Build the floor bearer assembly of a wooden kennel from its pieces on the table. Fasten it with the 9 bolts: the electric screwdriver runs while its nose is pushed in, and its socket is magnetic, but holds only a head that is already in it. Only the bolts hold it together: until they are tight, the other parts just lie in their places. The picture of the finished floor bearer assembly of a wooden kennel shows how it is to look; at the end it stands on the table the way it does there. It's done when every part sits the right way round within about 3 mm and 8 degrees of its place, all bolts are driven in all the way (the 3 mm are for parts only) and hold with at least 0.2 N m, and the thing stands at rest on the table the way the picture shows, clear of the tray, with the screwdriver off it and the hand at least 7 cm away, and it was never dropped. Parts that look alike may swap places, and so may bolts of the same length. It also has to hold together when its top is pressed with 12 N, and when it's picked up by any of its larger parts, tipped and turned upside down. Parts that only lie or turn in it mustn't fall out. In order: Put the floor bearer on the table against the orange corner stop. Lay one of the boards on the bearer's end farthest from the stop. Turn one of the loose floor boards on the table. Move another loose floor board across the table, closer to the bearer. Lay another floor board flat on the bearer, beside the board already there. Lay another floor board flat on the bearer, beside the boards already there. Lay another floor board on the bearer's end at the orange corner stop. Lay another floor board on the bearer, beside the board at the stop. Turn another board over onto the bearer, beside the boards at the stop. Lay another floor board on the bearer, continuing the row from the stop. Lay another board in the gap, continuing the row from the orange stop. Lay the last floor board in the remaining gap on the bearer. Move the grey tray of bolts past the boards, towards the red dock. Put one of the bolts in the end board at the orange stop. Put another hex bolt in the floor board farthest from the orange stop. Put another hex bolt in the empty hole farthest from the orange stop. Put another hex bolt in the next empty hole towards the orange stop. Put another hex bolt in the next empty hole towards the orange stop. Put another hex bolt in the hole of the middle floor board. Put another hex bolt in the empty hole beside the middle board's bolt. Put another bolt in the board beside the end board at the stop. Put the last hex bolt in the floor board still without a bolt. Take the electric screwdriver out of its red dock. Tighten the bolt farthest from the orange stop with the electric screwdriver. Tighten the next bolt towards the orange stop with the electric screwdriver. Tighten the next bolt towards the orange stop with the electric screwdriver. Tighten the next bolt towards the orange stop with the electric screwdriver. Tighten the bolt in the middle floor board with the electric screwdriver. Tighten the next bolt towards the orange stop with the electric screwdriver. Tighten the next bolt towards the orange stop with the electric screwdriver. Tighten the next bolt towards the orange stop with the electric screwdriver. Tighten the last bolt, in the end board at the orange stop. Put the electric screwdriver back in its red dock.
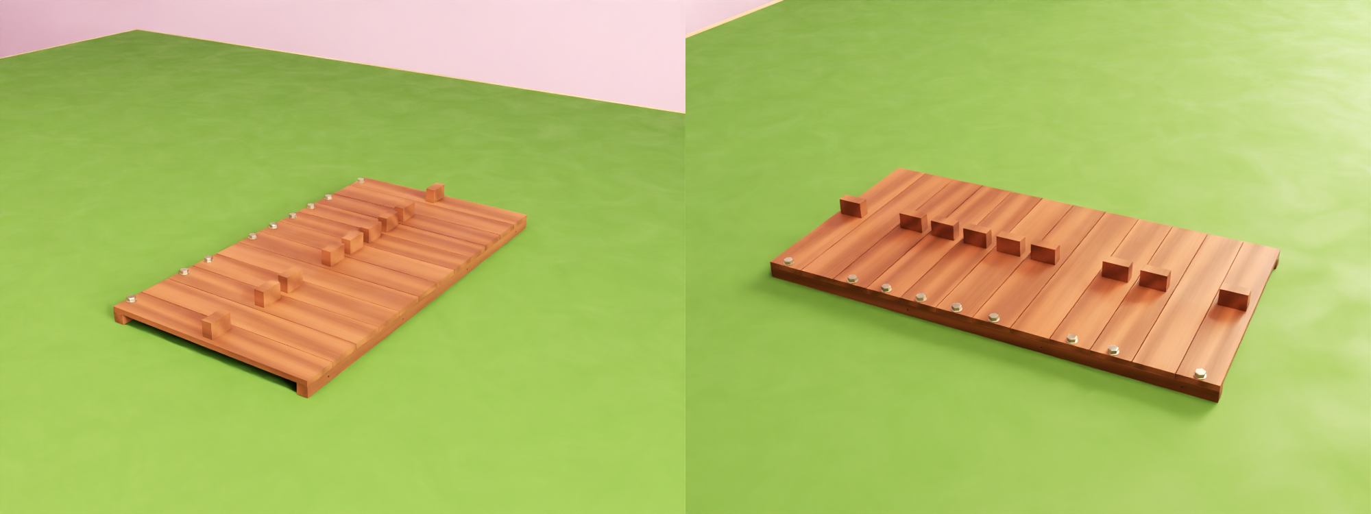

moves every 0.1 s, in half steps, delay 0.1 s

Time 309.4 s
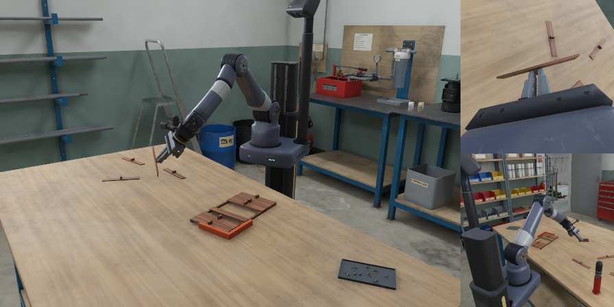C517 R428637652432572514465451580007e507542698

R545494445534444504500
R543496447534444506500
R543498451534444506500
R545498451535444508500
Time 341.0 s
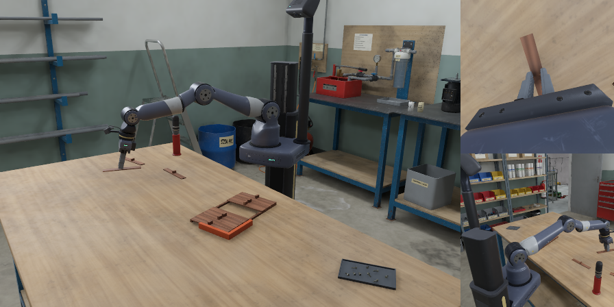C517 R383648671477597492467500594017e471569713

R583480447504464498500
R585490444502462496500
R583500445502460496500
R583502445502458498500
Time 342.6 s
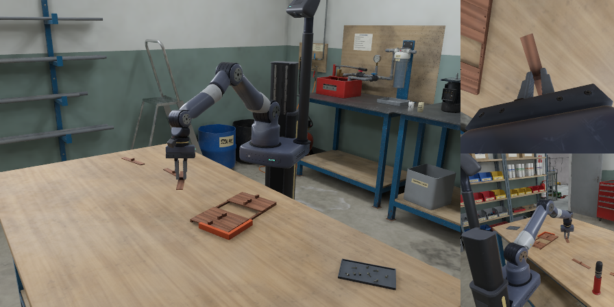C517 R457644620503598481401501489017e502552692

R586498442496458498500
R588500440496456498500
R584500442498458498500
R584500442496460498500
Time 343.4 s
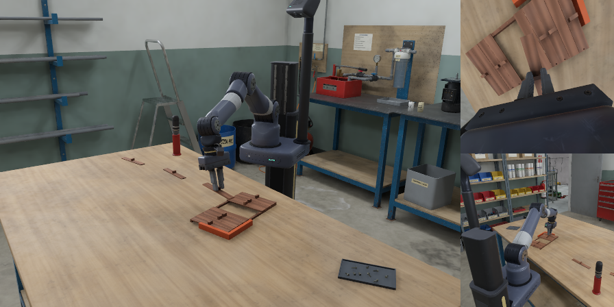C517 R494646595517597483426501433017e516563678

R554536468496474498500
R531542482496482500500
R512540495
R500526502
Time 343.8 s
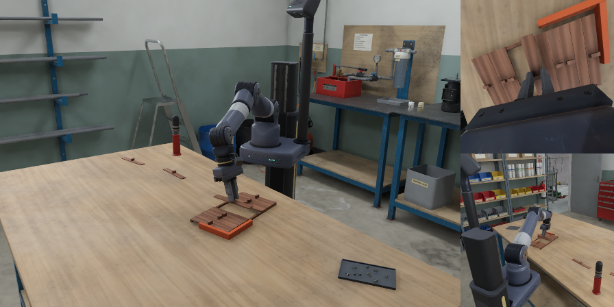C517 R504654588521597484439500421017e518570673

R498510504
hold
hold
hold
hold
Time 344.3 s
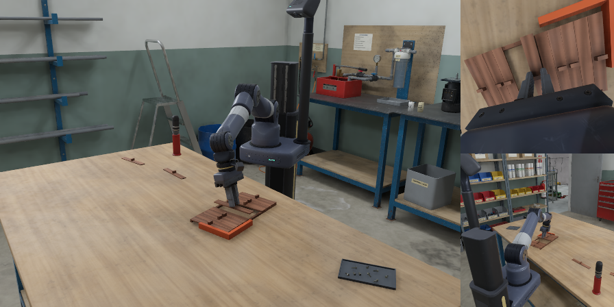C517 R504657588521597484439500421017e518571673

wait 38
R500500502500498498500
R500506502502498498500
R500510502502500498500
R500510502502500498500
R500508504502500498500
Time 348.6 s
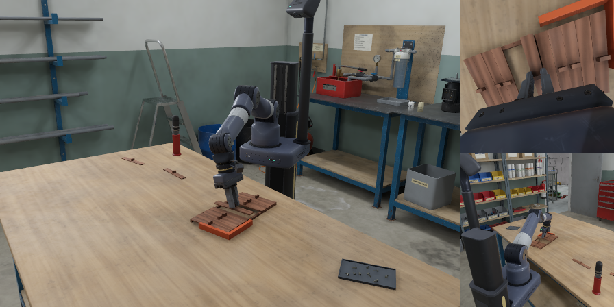C517 R504658588522596485439502421017e517573672

R500508504502500498500
R498506502
R498504500
R498502500
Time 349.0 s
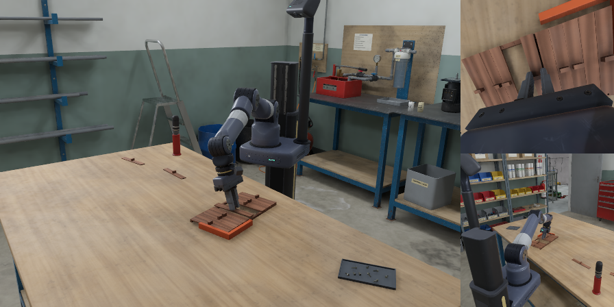C517 R504660588523596487439504421017e517575671

R500502500
R500500500
R500500500
R500500500
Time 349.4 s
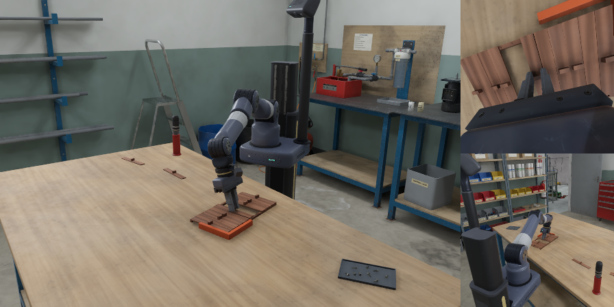C517 R504661588523596487439504421017e517576671

R500500500
hold
R500500502
hold
R498500502
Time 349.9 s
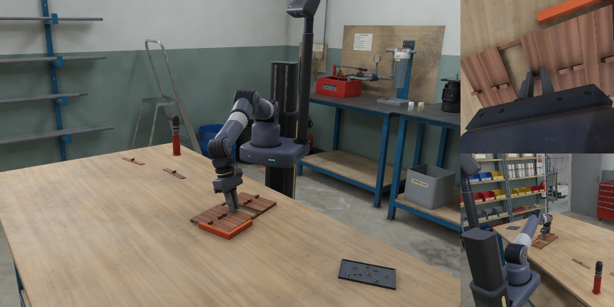C517 R504661588523596487439504421017e517577671

hold
R498502502
hold
hold
R500504502
hold
hold
R498506502
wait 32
R498506502500500500514
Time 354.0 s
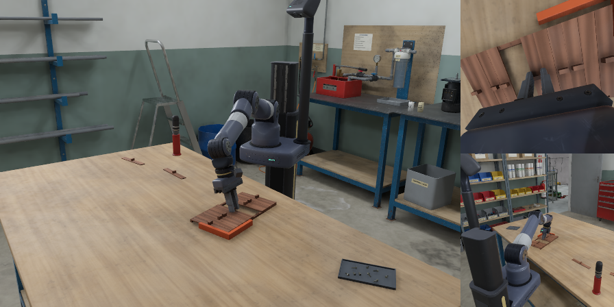C517 R504661588523596486439504421017e517577671

R498506502500500500507
hold
hold
hold
R502498504
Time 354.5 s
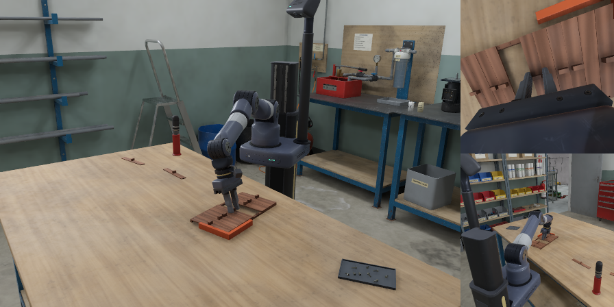C517 R504662588523596486439504421024e517577671

R502494504
R502488502
R500480500
R500476500
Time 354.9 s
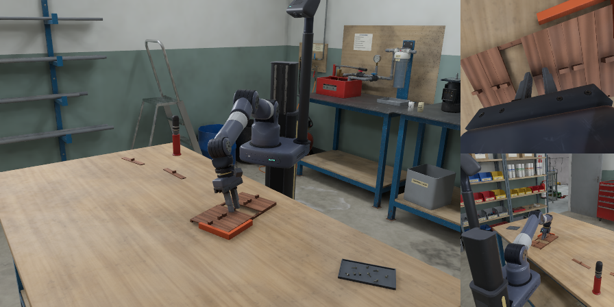C517 R504660588523596487439504421024e517576671

R498474500
R496478502
R498482504
R500490504
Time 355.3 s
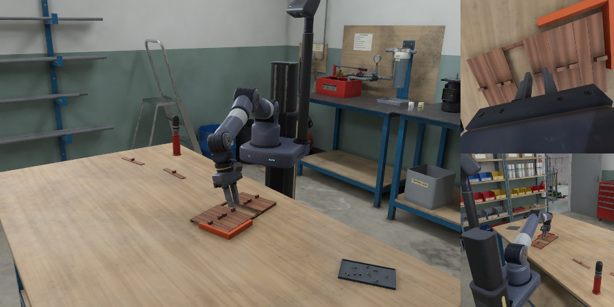C517 R504656588523596487439504421024e517574672

R500494502
hold
hold
hold
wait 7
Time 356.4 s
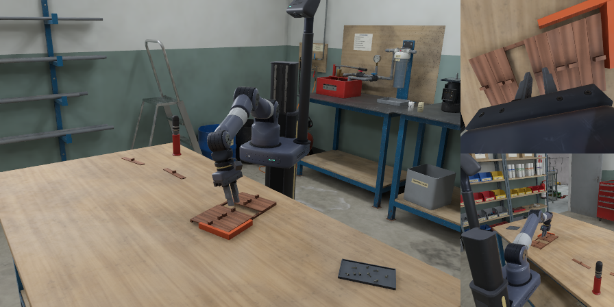C517 R504655588523596487439504421024e517574672

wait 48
R500494502
R498474504502506500500
R491454513502514500497
R474448536506528498500
R456458557508542497500
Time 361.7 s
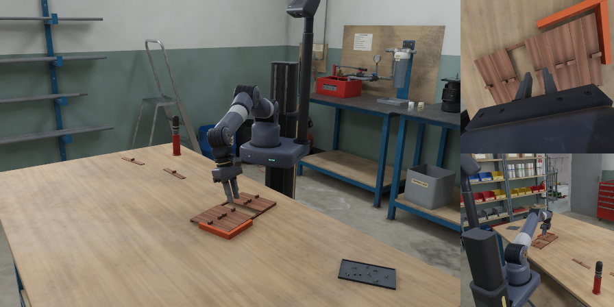C517 R502649590523596486433505426021e517567675

R442474570510550497500
R437486578512556495500
R435494580512560495500
R435496578512562495500
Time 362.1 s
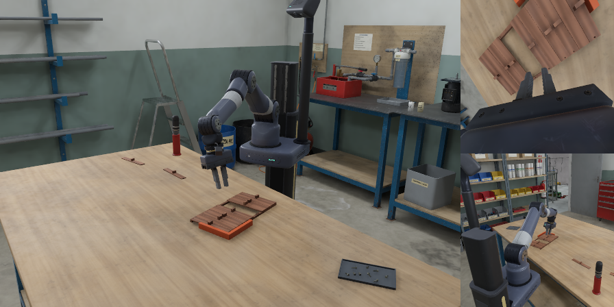C517 R490644605520597485410512458021e512553685

R435498578512564495500
R437500576512566495500
R437500576512566495500
R435500576512568495500
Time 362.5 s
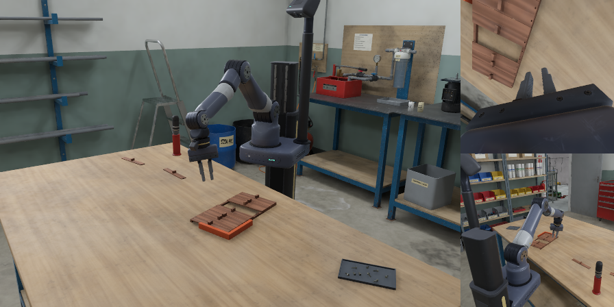C517 R476644622516598485402517508021e506546694

R439498576510568495500
R441496578510568495500
R441498578510568495500
R441502574510568495500
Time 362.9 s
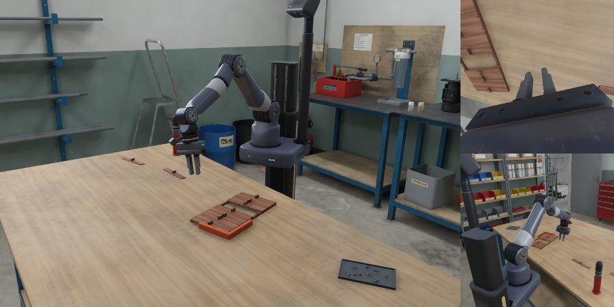C517 R462644638512598485420518557021e501542703

R441500574510568495500
R441496576510568495500
R443494572508568495500
R443494572508570495500
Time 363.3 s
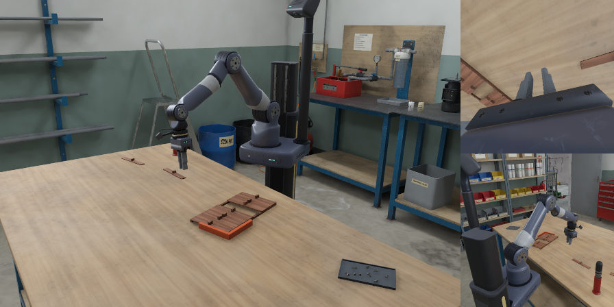C517 R449644655508599487461515591021e496540711

R444496570508568495500
R444498570508568495500
R444500568508570497500
R442502566508570497500
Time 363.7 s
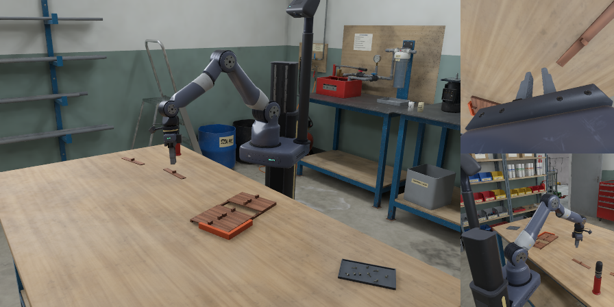C517 R436643670506599489513510599021e491540717

R440502568506568498500
R440500570506568498500
R443500574506570496500
R443500576504570496500
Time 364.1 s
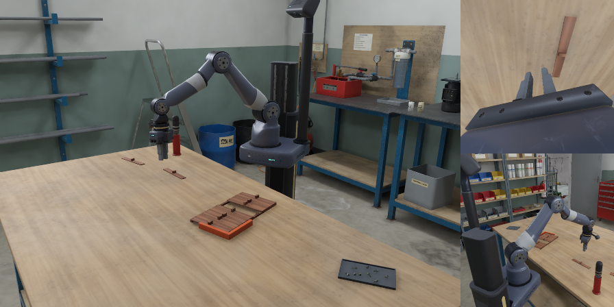C517 R423644685503600492562505579021e485542724

R441498576504568498500
R439498576506568498500
R437500578506570498500
R437502578506568500500
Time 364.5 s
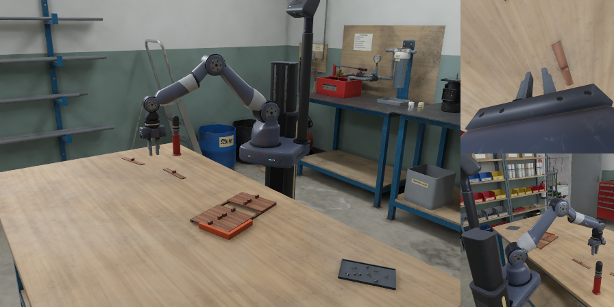C517 R409644702502600494593500536021e478546731

R437502576504568500500
R435502576504566500500
R433502583504564500500
R437504582504562500500
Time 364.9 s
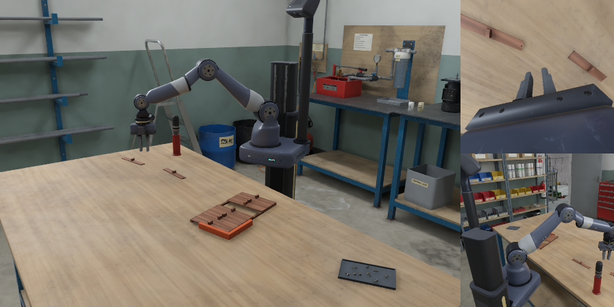C517 R394645719501600497599499485021e470555739

R441510580504560500500
R445520574504556500500
R456534559504546500500
R471542540502536500500
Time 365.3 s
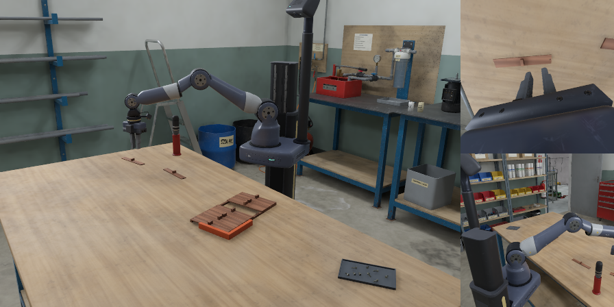C517 R381648736501600499583499444021e462568745

R485540521502520502500
R496530506
R500516498500500502500
hold
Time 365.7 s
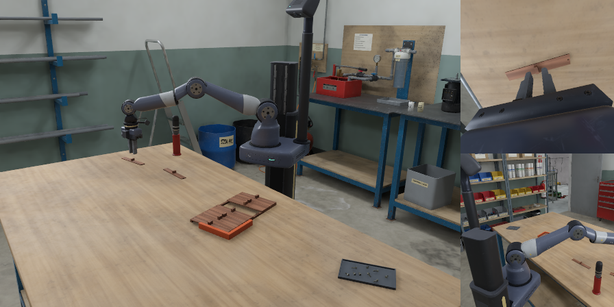C517 R378656740501600500575500434021e459574747

R502498500
hold
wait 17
R502500500
R500508500
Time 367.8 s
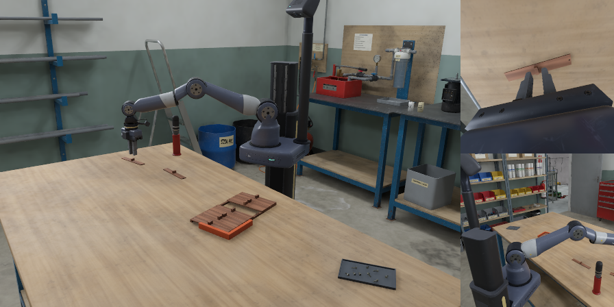C517 R378657740501600500575500434021e459574747

R498516498
R496518498
R498516500
R498514502
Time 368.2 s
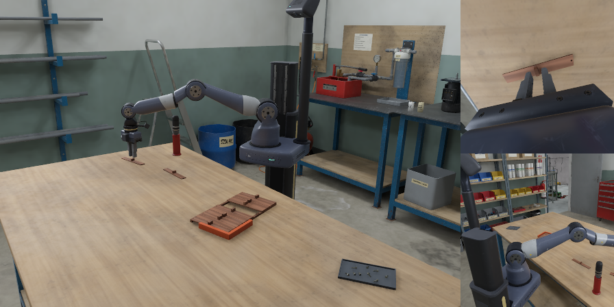C517 R377660740501600500575500434021e458577746

R498512500
R500510500
R502506500
R504506502
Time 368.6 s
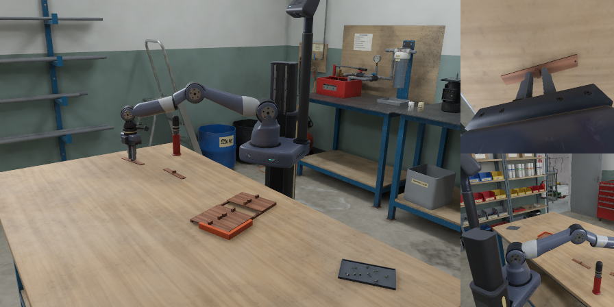C517 R377663740501600500575500434021e458579746

hold
R502500500
R502500500500500500494
hold
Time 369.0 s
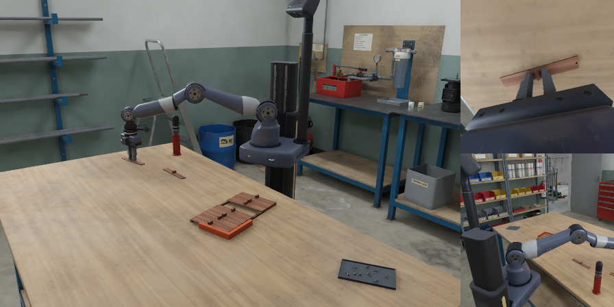C517 R377664740501600500575500434021e458579746

hold
R502498500500500500495
hold
R502498500500500500497
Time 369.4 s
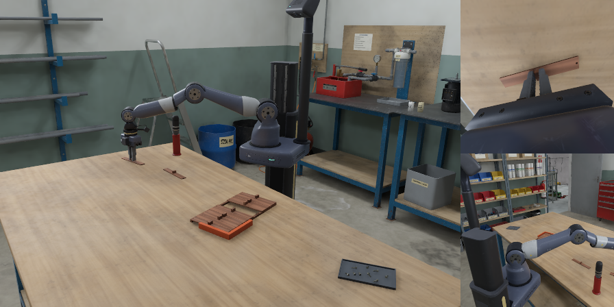C517 R377664740501600500575499434010e458580746

hold
hold
R502498500500500500497
hold
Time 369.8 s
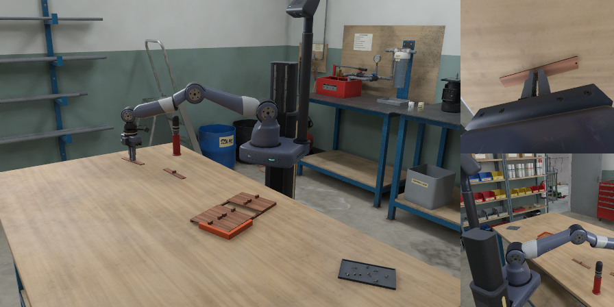C517 R377664740501600500575499434007e458580746

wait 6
R502496500
R500480502
R500456502500498500500
R508432493500488500500
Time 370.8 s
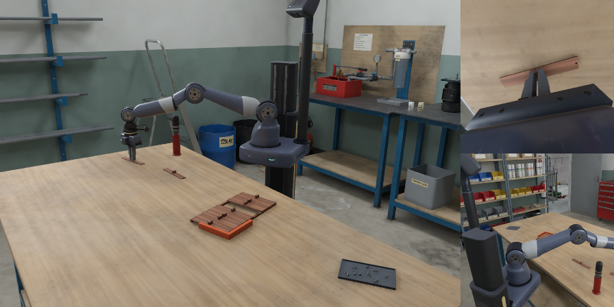C517 R377662740501600500576499434007e458578747

R519422481500476500500
R536430462500468500500
R553448446500464500500
R564468436500462500500
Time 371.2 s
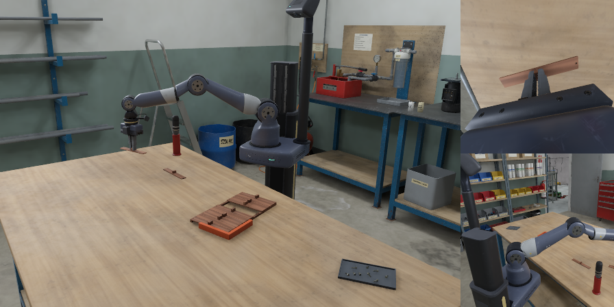C517 R382647734501600500587499450007e464563743

R570482429500460500500
R571490427500458500500
R572494429500458500500
R569498427500458500500
